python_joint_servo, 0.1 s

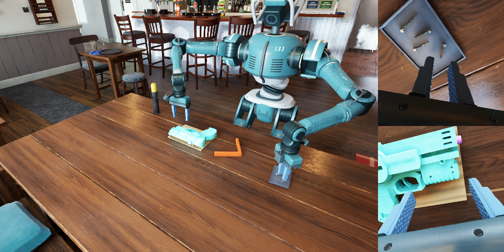R joints 101 59 -119 102 -87 67 40, 451 -309 871, 2 5 -100, 1 -100 -5, 77. L joints 68 44 -82 81 -105 80 -5, 515 269 805, 0 0 -100, 67 74 0, 21. Torso joints 387. Base. Camera 1279 373 1443, -69 -52 -51, -59 80 -3
right.servo_j([1.755, 1.038, -2.076, 1.776, -1.520, 1.167, 0.690])
right.gripper.move(0.077)
left.servo_j([1.178, 0.768, -1.438, 1.408, -1.825, 1.388, -0.085])
left.gripper.move(0.021)
torso.move(0.387)
base.move(0.000, 0.000, 0.000)

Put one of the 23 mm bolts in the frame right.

left.servo_j([1.195, 0.776, -1.432, 1.425, -1.818, 1.409, -0.086])
left.gripper.move(0.024)
